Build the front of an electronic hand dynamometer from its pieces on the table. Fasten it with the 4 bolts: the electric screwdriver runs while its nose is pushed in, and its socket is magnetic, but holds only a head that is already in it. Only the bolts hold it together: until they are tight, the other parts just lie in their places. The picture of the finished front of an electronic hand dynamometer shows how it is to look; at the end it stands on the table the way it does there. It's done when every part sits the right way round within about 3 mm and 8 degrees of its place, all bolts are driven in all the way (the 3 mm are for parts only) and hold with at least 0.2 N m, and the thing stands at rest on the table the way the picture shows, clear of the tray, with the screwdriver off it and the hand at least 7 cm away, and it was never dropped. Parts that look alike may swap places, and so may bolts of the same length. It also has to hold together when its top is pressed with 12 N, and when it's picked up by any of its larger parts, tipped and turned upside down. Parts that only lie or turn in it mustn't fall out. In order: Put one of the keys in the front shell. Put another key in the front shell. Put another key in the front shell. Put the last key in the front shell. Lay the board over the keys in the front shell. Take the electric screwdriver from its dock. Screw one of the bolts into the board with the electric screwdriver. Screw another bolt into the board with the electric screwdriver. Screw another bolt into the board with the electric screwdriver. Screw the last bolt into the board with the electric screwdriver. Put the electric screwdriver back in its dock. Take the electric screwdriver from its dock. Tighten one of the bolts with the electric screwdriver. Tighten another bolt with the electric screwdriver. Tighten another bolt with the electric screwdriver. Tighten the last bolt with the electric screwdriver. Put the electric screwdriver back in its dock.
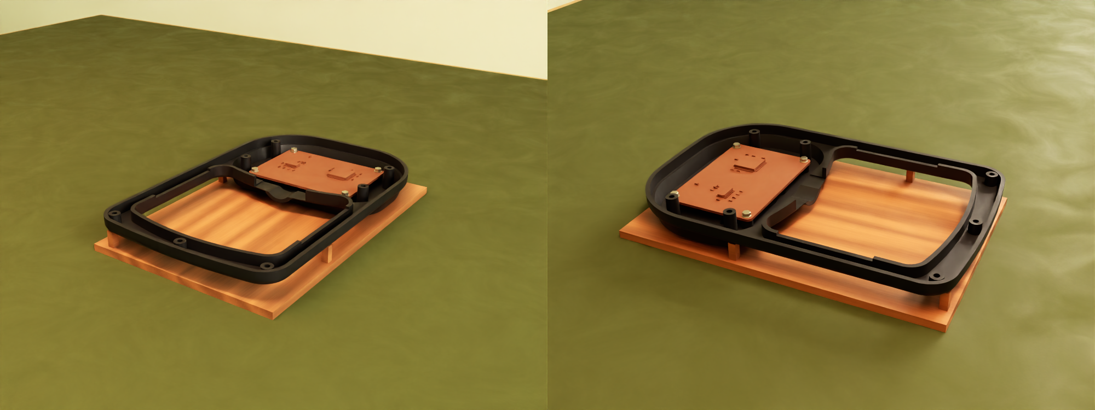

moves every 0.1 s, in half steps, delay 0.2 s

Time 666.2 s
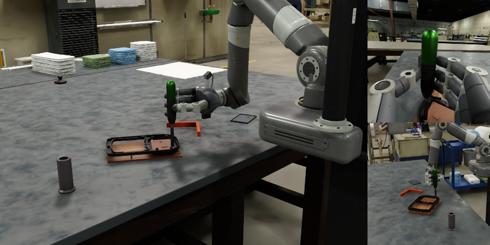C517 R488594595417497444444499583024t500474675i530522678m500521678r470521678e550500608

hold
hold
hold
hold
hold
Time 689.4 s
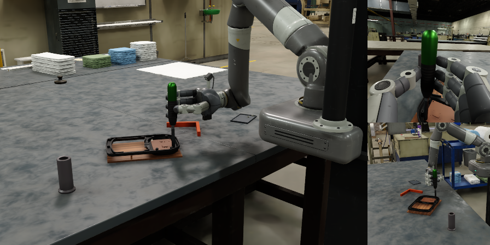C517 R489595596417497444444500583024t500474675i530521678m500521678r470521678e549502609

R485502518485500489500
R483502524481500486500
R482504529478500484500
R482506529476500485500e476518495
R481506527478500484500
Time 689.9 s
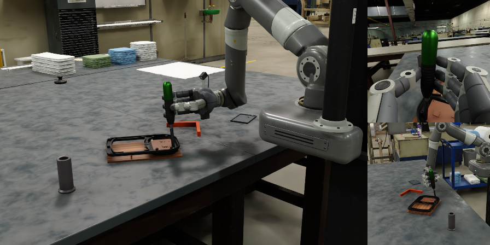C517 R486595600417498444444515582024t500474675i530521678m500521678r470521678e547503609

R482504522481500486500
R487502515485500489500
R492498512490502494500
R496494509493502495500
R502486510497502497500
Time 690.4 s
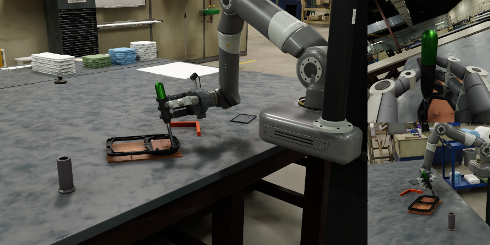C517 R481597607417498444447539576024t500474675i530522678m500521678r470521678e541508608

R508480510503504497500
R516476517505510497500
R524478525507514494500
R533478538510516492500
R541480546514520489500
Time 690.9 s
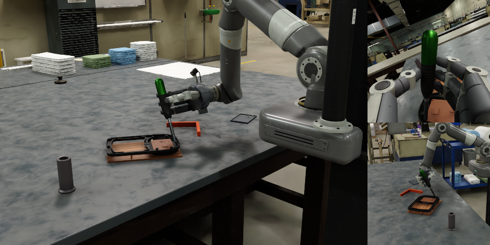C517 R483593611414502449454540579024t500474675i530522678m500521678r470521678e544501605

R546484551516524488500e509462476
R547490555515526486500
R541496559513526485500
R538496561513524483500
R538498561513524483500
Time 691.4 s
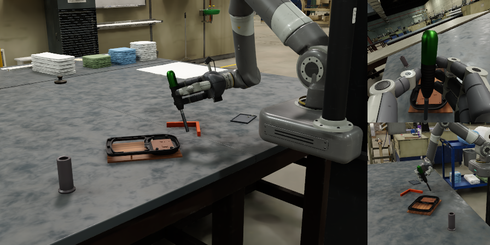C517 R494590624407516467474534590024t500474675i530521678m500521678r470521678e546493600

R538500563513526483500
R539502567510526481500e487490476
R540502571510524479500
R538502572510522479500
R537502574508524480500
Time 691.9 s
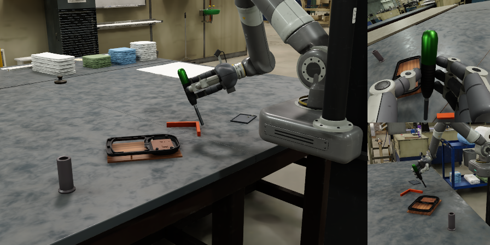C517 R505590643406534492501525597024t500474675i530521678m500521678r470521678e545488594

R535504576506524478500e476508483
R535504578505522476500
R538504582505520476500
R539506586505520476500
R540510588503520477500e469534507
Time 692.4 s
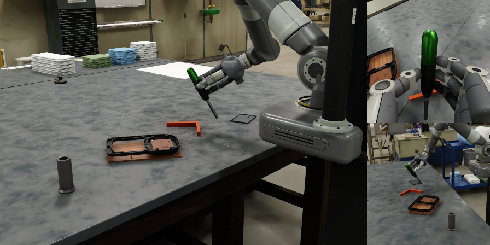C517 R516592664416552514526516595024t500474675i530521678m500521678r470521678e541489590

R537512586501520477500
R538514588499518478500
R542516591499518478500
R544524591499516476500e483558536
R544528591497514478500
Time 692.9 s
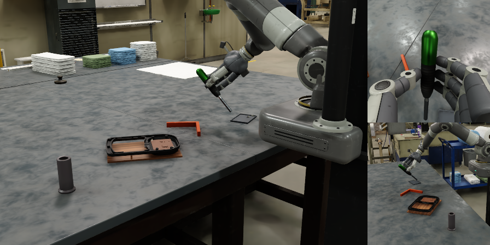C517 R527595689433569528545508589024t500474675i530521678m500521678r470521678e535498594

R541534585496514480500
R539536577496512482500
R530538561497510484500e502560536
R522538546497508488500
R515534532500504492500
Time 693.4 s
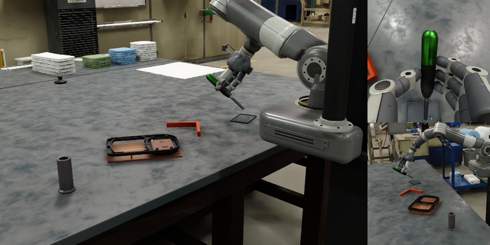C517 R541605714453582532557501582024t500474675i530521678m500521678r470521678e535517609

R511528520501502496500
R504520509
R500510502
R502502500
hold
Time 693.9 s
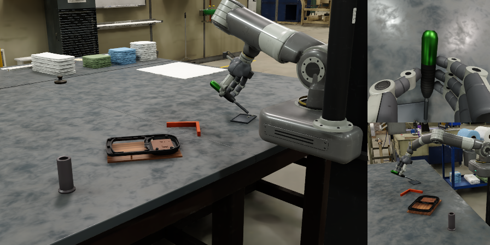C517 R544612721458585532559499580024t500474675i530521678m500521678r470521678e536524613

hold
hold
hold
R500498498500500498500
hold
hold
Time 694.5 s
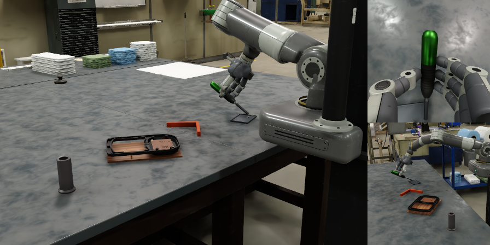C517 R544613721458585532560499580024t500474675i530521678m500521678r470521678e536524613

R502498500
hold
hold
hold
hold
hold
hold
hold
hold
hold
hold
hold
hold
hold
hold
hold
hold
hold
hold
hold
hold
hold
hold
hold
hold
Rr500487495
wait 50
Rm500487495
hold
hold
hold
hold
hold
hold
hold
hold
hold
hold
R502498498
R505500497500502500500
R509500494
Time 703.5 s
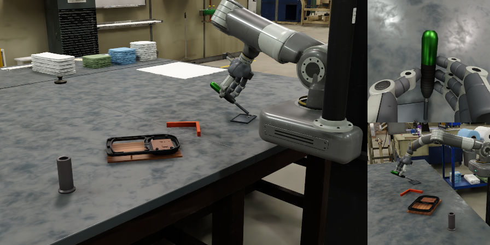C517 R544613721459585532560499580024t500474675i530521678m500521678r470521678e536524612

R511502494
R510502492
R510502492500502500500
R508502492r500488496
R507502494
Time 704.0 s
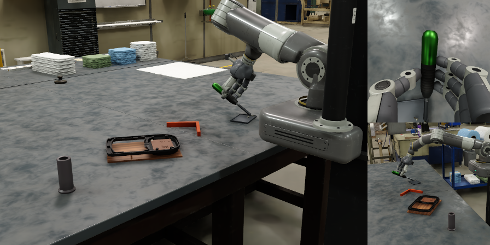C517 R546614719459585533561499580024t500474675i530521678m500521678r470521678e536523612

R507502494
R507500492
R507498492
R507498494
R507500496
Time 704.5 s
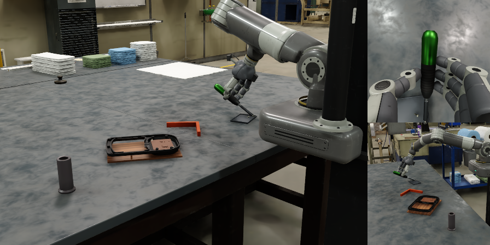C517 R548615718459585533561499579024t500474675i530522678m500521678r470521678e536522612

R507502496
R509502494
R509500496498500500500
R510500498493494506500e520508518
R511502502486490511500
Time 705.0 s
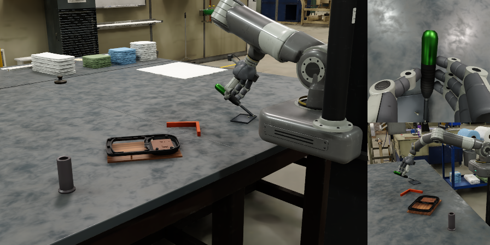C517 R549615717459585533561499579024t500474675i530521678m500521678r470521678e536522612

R511504504480488512500
R509504502482488512500
R506504499496498501500
R503504495513510485500
R498506490519516475500
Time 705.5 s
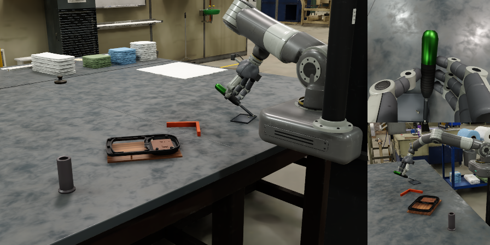C517 R550615718449584519553514583024t500474675i530522678m500521678r470521678e546525620

R498510492521518473500
R499512496520516471500
R499510494518516471500e425528438
R498506498509508486500
R499502504496498501500
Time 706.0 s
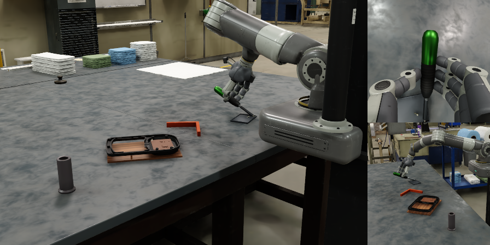C517 R548617717472588539565487575024t500474675i530522678m500521678r470521678e529524607

R510496508486490513500m500488496r500489496
R511492504482486522500
R509488502479484527500
R509490502479482527500
R509490504479482527500
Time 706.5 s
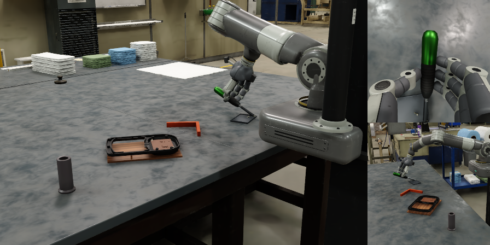C517 R548617718463588530561498579024t500474675i530522678m500521678r470521678e533525610

R509492502479482525500
R509494502483486518500
R506496501490492510500
R503498497493496508500
R503500497493496508500
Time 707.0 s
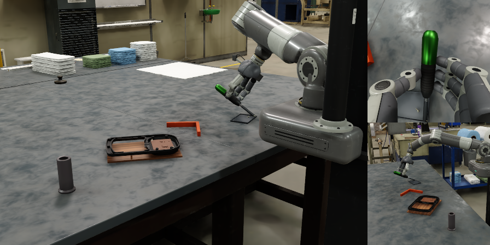C517 R550615718443582508547524585024t500474675i530522678m500521678r470521678e554527624

R504502501488492511500
R505500505484488512500
R505500503496498501500
R500502498512510487500e443478473
R494502493520516477500
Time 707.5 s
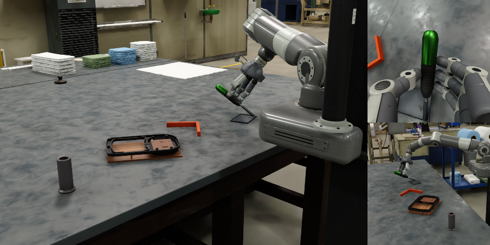C517 R551615718437577497539535585024t500474675i530522678m500521678r470521678e565533630

R495504495523518473500
R495504495523516473500
R493504495521514473500
R495502497514512481500
R496500501508506490500
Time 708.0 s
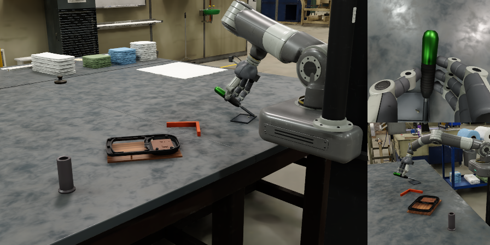C517 R549617717456587519556510582024t500474675i530522678m500522678r470521678e545526620

R495496503505504495500
R493494504505504495500
R491490504505502497500
R493486504504500501500
R495484505505500505500
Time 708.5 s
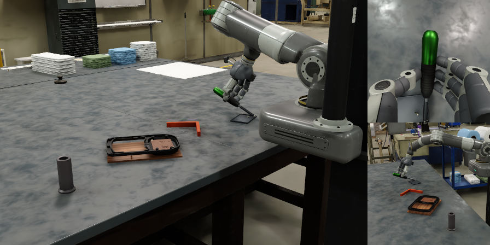C517 R547617718464589528561500579024t500474675i530522678m500522678r470521678e536525613

R495482503506500509500
R495482503506500507500
R497484503505500505500
R496492501503500503500
hold
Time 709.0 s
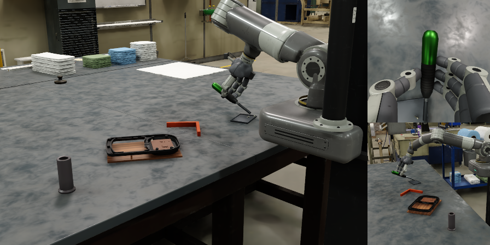C517 R546613720460586532561499579024t500474675i530522678m500522678r470521678e536523612

hold
hold
hold
Ri500487495
hold
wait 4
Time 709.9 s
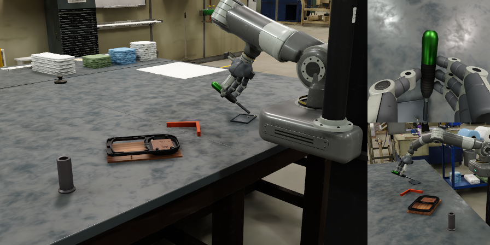C517 R545612720459585533561499579024t500474675i530522678m500521678r470521678e536522612

hold
hold
hold
hold
hold
hold
hold
hold
hold
hold
hold
hold
Rm500487495
hold
hold
hold
hold
hold
hold
hold
hold
hold
hold
hold
hold
hold
hold
hold
Rr500489497
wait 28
Rr500488496
hold
hold
hold
hold
hold
hold
hold
hold
hold
hold
Ri500488496
hold
hold
hold
hold
hold
hold
hold
hold
hold
hold
hold
hold
hold
hold
hold
hold
hold
R499496496500496500500
R496494491500490500500
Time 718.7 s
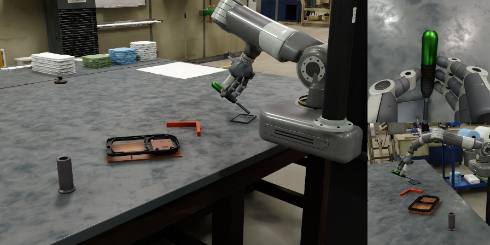C517 R545612720459585533561499579024t500474675i530522678m500521678r470521678e536522612

R493492485500484500500e504496501
R489490480500480500500
R488488472500474500500
R488486466500468502500
R492488463500464500500
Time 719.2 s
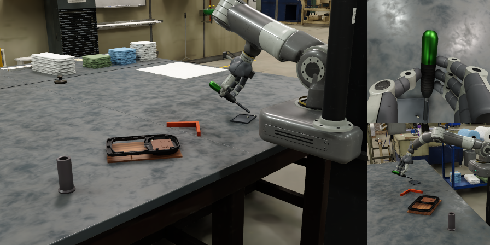C517 R543611716455585527549498587024t500474675i530522678m500521678r470521678e537521612

R492490463498464500500
R492490461498464500500
R493490460498464500500
R497492460498466500500e515488503
R501496459500466500500
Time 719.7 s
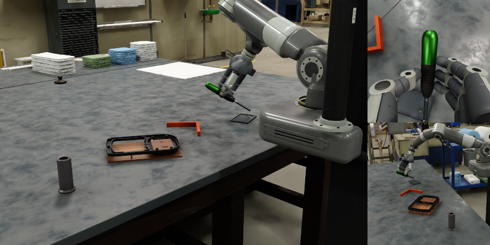C517 R540608704448585509515498599024t500474675i530522678m500521678r470521678e543513612

R503500458500464500500
R504498460498464500500
R506498462498464500500
R508500461498464500500
R510500461498464500500
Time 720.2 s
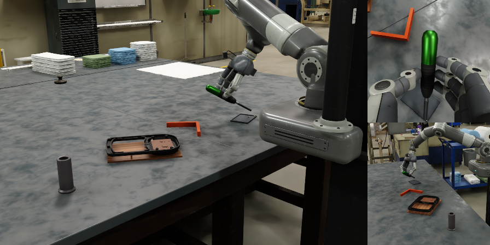C517 R540608693447585493485498599024t500474675i530522678m500521678r470521678e546510613

R512500461498464500500e511496504
R516502462500464500500
R517502464500466500500
R518504468498468500500
R518504471498468500500
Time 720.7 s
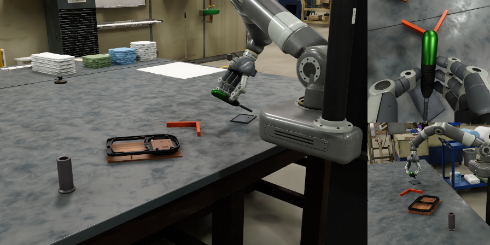C517 R544609682452585476452498588024t500474675i530522678m500521678r470521678e550507613

R517508476498472498500
R514508481500480498500
R509510486500486500500
R508508492498490500500
R505506497
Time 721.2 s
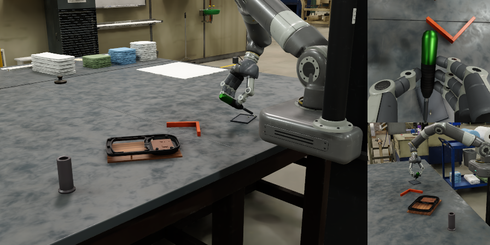C517 R548611675460585465432498573024t500474675i530522678m500521678r470521678e553506614

R502504498
R500502498
R500500500
hold
hold
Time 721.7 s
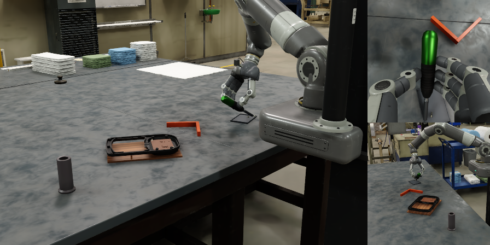C517 R549613674461584463430499571024t500474675i530522678m500521678r470521678e553507615

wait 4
Rr500488495
hold
hold
Rm500488496r500488496
hold
R500498500
hold
hold
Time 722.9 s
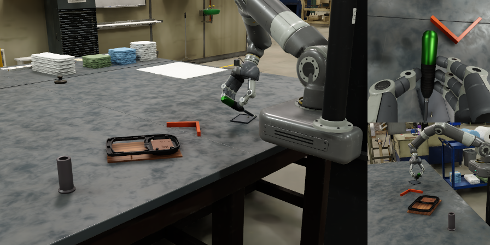C517 R549612674461584463430499571024t500474675i530522678m500522678r470521678e553507615

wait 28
R500500502
R501500506500502500500
R502502510
R505504511500502500500
R505504511500504502500
R505504511
R504502509500502500500
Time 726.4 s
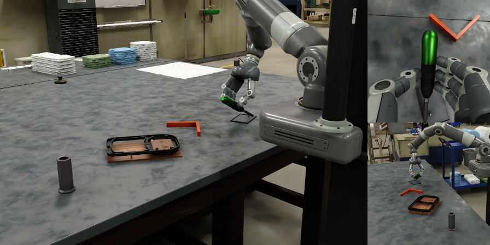C517 R549613676460584463431499572024t500474675i530522678m500522678r470521678e554509617

R504502507
R505500505
R505500503
R505498503e497506503
R505498505
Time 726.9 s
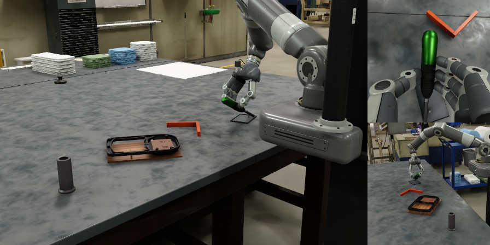C517 R550614678459584464432499574024t500474675i530522678m500522678r470521678e556511618

R505500505
R507502505502502502500
R507500503508506507500
R508500500513510514500
R510500500518512515500
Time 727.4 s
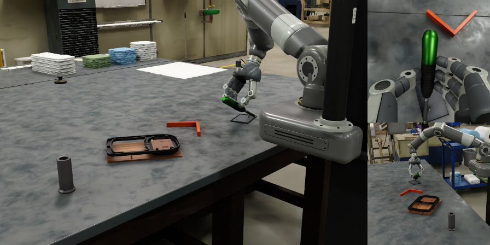C517 R551614679458584465433498574024t500474675i530522678m500522678r470521678e555511619

R510502500517512513500
R504502501503500497500
R501504504488488482500
R495508505482484473500
R495510505481482471500
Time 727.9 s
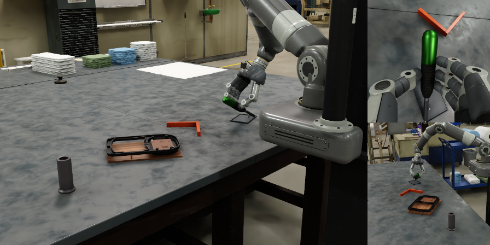C517 R551614679449583477439485578024t500474675i530522678m500522678r470521678e556506616

R497510503481482471500
R497512503484486473500
R496508499495494487500m500487495e482522500
R499500494507502505500
R507492494514510517500
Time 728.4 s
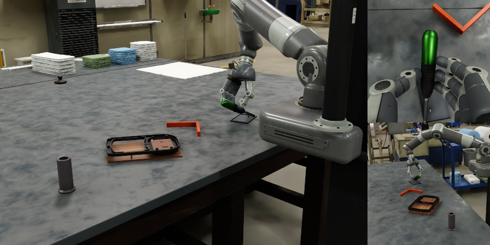C517 R549617678477587456428515567024t500474675i530522678m500522678r470521678e550518619

R510490498518516525500
R512490499519516529500
R512490499519516529500
R512490497518518527500
R510492498517518523500e518470490
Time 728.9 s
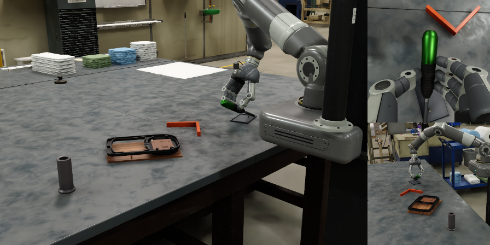C517 R550616678459586470434494575024t500474675i530522678m500522678r470521678e553508616

R508496500514512515500
R506498501508508508500
R507500503506506507500
R507500503508506507500
R508500500512508510500
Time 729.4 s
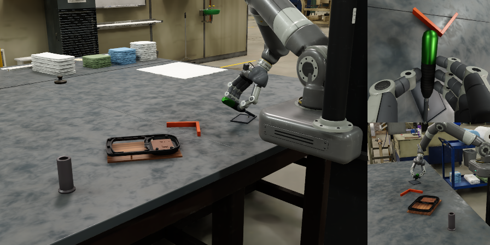C517 R551614678441580488447472580024t500474675i530522678m500522678r470521678e558501614

R508502498515510511500
R506502501504502499500
R501502504488490482500
R497504507482484473500
R497506507481482471500
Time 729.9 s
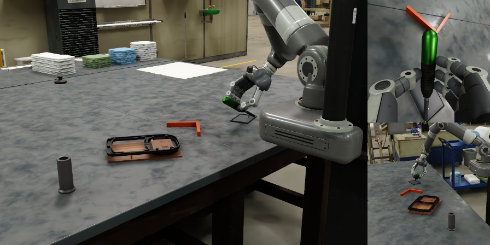C517 R552615678435576498453463580024t500474675i530521678m500522678r470521678e560498613

R497508505481484471500
R495510505483486471500e467540507
R497506503489490480500
R500502500494494489500
R500496498495496495500
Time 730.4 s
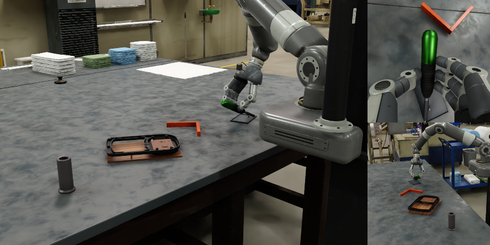C517 R550617678460588474435492575024t500474675i530522678m500522678r470521678e551508614

R495494497495496495500
R492492493496498499500
R492488492496500501500
R494482493495500505500
R493480495493500508500
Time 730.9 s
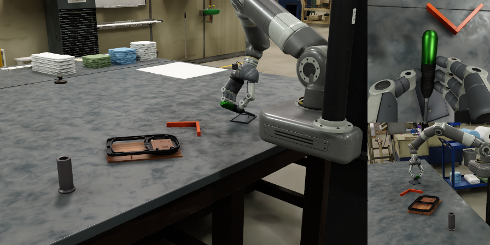C517 R549616677464588469432498574024t500474675i530521678m500522678r470521678e550508614

R495484497493500506500
R495488497495500505500
hold
hold
hold
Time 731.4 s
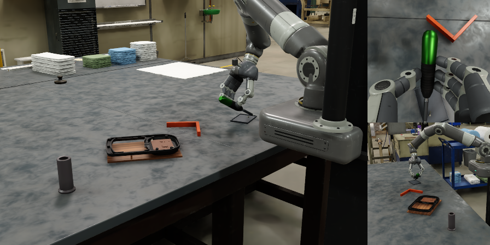C517 R547612675460584465433499574024t500474675i530521678m500522678r470521678e553507615

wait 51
Rr500487495
hold
hold
hold
hold
R500496498
R495484495498500502500
R489470488497500503500
R481460480495502505500
